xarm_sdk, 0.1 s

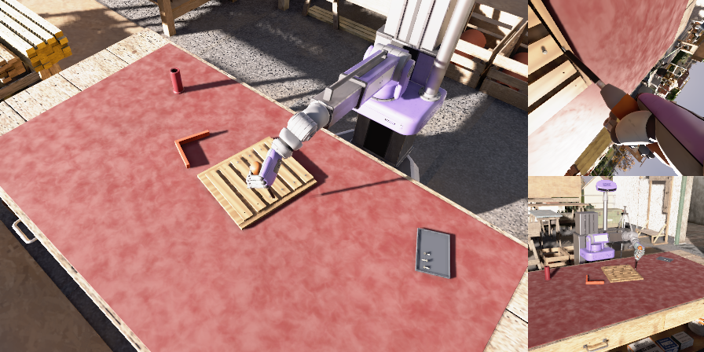R 868 -27 168, 56 -75 -35, 63 66 -41, 0, tips 36 66 101, 19 31 74, 6 29 74, -8 26 68, -20 27 68. Base. Camera 1391 502 1092, -48 -41 -77, -64 77 0
arm.set_servo_cartesian([867.6, -26.6, 168.4, -130.7, 57.0, -179.0])
arm.set_gripper_position(0)
arm.move_thumb(35.9, 65.5, 101.2)
arm.move_index(19.1, 31.4, 73.5)
arm.move_middle(5.8, 28.7, 74.0)
arm.move_ring(-8.3, 26.0, 68.5)
arm.move_little(-19.9, 27.4, 68.1)
base.move(0.0, 0.0, 0.0)

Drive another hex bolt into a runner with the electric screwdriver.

arm.set_servo_cartesian([869.3, -29.9, 164.3, -129.8, 57.0, -178.2])
arm.move_thumb(33.5, 69.1, 99.1)
arm.move_index(20.1, 30.6, 64.0)
arm.move_middle(6.0, 28.7, 72.0)
arm.move_ring(-8.9, 29.1, 52.6)
arm.move_little(-18.0, 27.5, 52.3)
base.move(0.1, 0.1, 0.0)
